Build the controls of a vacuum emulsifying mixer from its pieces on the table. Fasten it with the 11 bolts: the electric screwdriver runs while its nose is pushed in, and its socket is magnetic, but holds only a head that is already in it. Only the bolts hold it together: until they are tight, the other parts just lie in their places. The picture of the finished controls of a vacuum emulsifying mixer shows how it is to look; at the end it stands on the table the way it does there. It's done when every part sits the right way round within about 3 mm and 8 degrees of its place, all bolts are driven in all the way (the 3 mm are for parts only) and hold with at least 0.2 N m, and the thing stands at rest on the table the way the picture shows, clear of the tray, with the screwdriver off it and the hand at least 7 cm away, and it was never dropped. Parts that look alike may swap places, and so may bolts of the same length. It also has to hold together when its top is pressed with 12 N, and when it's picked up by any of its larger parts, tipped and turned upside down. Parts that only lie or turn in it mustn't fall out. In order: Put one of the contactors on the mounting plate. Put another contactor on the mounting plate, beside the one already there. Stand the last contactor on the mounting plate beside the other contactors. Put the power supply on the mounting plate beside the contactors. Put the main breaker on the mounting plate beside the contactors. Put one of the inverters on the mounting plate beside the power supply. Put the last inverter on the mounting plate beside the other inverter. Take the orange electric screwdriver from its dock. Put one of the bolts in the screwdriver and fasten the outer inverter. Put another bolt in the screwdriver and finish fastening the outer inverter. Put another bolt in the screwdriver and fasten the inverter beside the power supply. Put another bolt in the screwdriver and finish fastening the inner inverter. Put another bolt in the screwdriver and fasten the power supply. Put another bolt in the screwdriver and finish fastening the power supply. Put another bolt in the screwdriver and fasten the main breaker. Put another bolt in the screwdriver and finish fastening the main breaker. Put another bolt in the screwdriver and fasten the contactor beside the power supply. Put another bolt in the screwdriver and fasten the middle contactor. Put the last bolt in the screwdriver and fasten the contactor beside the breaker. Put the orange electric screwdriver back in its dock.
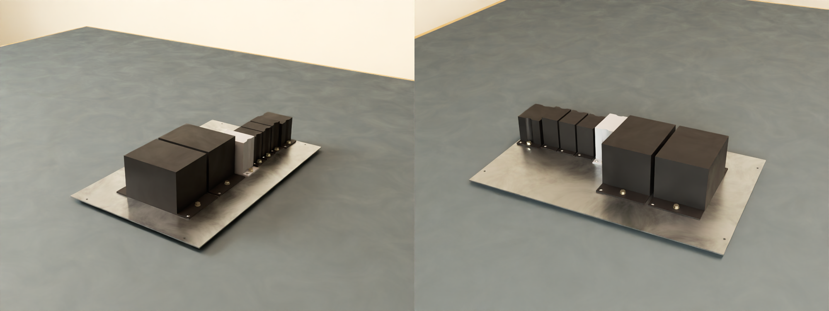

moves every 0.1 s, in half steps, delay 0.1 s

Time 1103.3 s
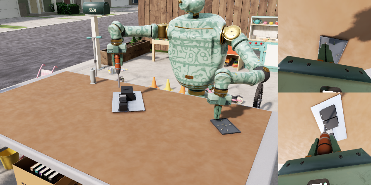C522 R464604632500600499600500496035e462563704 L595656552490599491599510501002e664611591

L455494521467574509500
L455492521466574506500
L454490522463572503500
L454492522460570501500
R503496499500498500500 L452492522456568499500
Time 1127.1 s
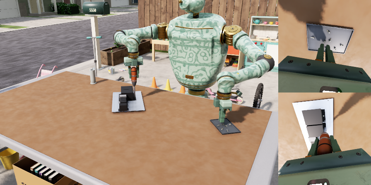C522 R488625634500600499598500522035e463572702 L601657544500600500505500400007e662592581

hold
hold
hold
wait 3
Re499488502
hold
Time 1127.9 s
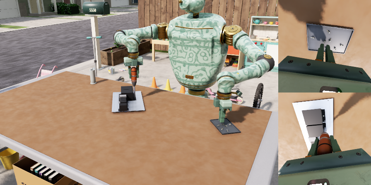C522 R488625634500600499598500522035e463572702 L601657544500600500505500400007e662592581

hold
hold
hold
hold
hold
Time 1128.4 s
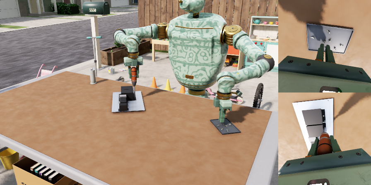C522 R488625634500600499598500522035e463570702 L601657544500600500505500400007e662592581

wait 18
L500500500500500500505
R501504503 L502506501500498500500
R501496503 L504518502500496500500
R501488503 L504526502500494500500
R500482500 L501526503
R502474501 L501518503
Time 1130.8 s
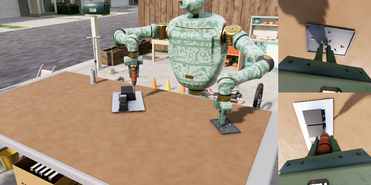C522 R488624634500600499598500522035e463569703 L601660544500600500508500400012e662593581

R504466500 L501508503500500500488
R504460500
R501452498
R499442497
R501434498
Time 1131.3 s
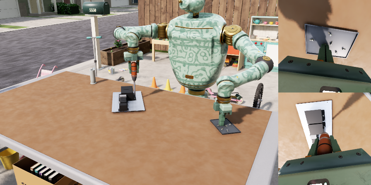C522 R488616634500600499598500522035e463564702 L601662544500600500509500400002e662594581

R501442498
R502458501
R501478503
hold
hold
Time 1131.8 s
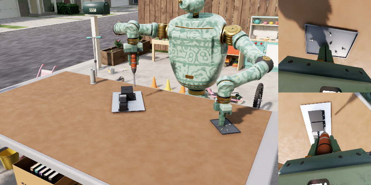C522 R488604634500600499598500522035e463558702 L601662544500600500509500400002e662594581

hold
hold
hold
R500496500
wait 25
L502500501
L501490503
L498480504499502502500
L491472505496508505500
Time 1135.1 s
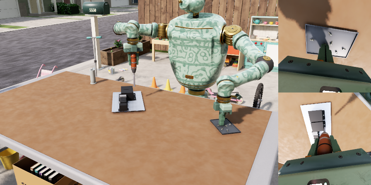C522 R488604634500600500598500522035e463558702 L601661544500600500508500400002e662594581

L482474509492516507500
L466482515487530514500
R502498501 L453490524478544518500
R506496496500498500500 L438492533468558520500
R511494490500496500500 L430492540461564521500
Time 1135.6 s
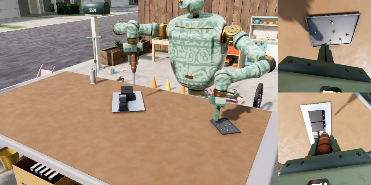C522 R488604634500600499598500522035e463558702 L593656548488599489483487402002e665593582

R518492482500494500500 L426488540456566519500
R524492472500492500500 L425486537453564515500
R532490460498488499500 L424486539447562513500
R539488450498484499500 L423488541445560509500
R546486444500482500500 L426488540442558506500
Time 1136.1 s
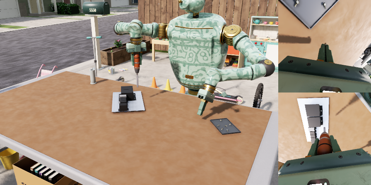C522 R494603626501600499595499530035e465556694 L573653558462585464439447441002e666599585

R551484440499482502500 L427486538438554504500
R551484440497480501500 L428482539433550501500
R551484440498480499500 L429480542430546498500
R549482439498480499500 L428480544429542495500
R550482437500480500500 L428482541427536494500e446534507
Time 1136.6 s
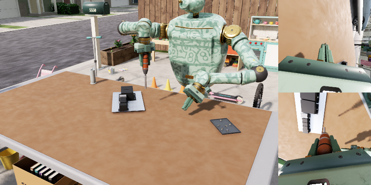C522 R507599611501600500589499546035e473554677 L554649568440558445426433510002e660608588

R550482437500480500500 L428482541424532493500
R549484439497480501500 L427480543423526490500
R546482440497482501500 L427480543421522489500
R544482445498482499500 L432480541424516488500
R537484451498484499500 L443482537430512489500
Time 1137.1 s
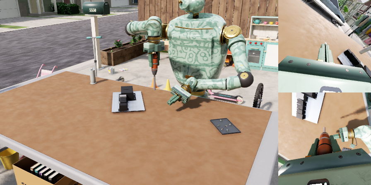C522 R519596595501600500580499560035e487553660 L535645579428522434431468565002e643617591

R530488459497488501500 L453484533443506490500e440508514
R523496469497492501500 L468490525461502495500
R518506480500494500500 L481494513478502496500
R510518489500496500500 L493498506490502498500
R504522495
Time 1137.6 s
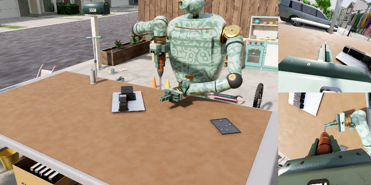C522 R526595586501600500574499567035e497553652 L525642584426500433433500574002e630619595

R502520501
R501512503
hold
hold
hold
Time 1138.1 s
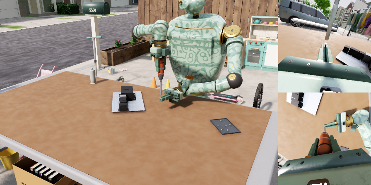C522 R526600585501600500574500568035e497556651 L525642584426500433433500574002e629619595

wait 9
R502500501
R501506503
R501510503
R501508503 L499498502
R501504503
R501504503
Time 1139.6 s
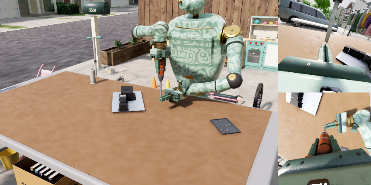C522 R526602586501600500574500568035e497557651 L525642584426500433433500574002e629619595

R502502501
R498500499
hold
R498498504
R504498506
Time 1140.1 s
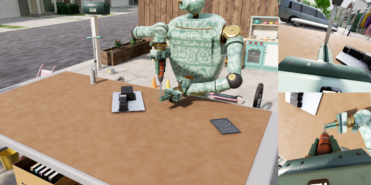C522 R526603585501600500574500568035e497558651 L525642585426500433433500574002e629619595

R506498505 L502498501
R506496501
R504496497
R501498498501504498500
R499498502501512498500
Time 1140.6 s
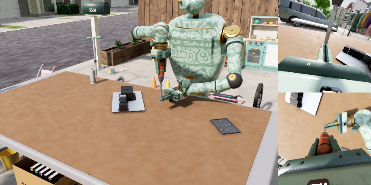C522 R526603586500600500574500568035e497558651 L526642585426500433433500574002e630619595

R500498504501528498500
R500498504501548498500
R501500503500564500500
R501500503500574500500e499486502
R503500504500580500500
